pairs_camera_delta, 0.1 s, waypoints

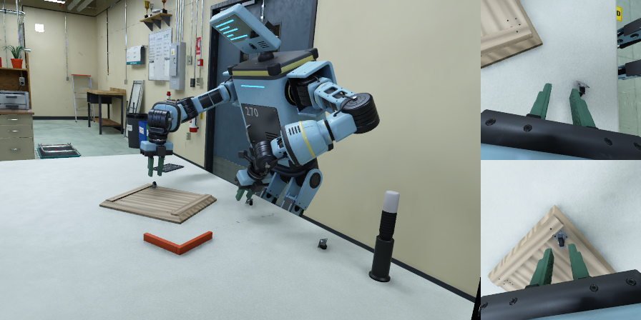R -325 49 1333, -13 96 24, 78 -5 62, 26. L 12 128 1233, -32 68 66, 87 -6 49, 32. Base. Camera 419, 6 -98 -20

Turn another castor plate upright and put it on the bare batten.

R: position x=+0 y=+1 z=+0 rotation rx=+0.1 ry=-0.5 rz=-0.1 | L: position x=+34 y=+2 z=+18 rotation rx=+3.7 ry=+6.8 rz=+4.0 | base forward=+0 left=+0 turn_left=+0.0
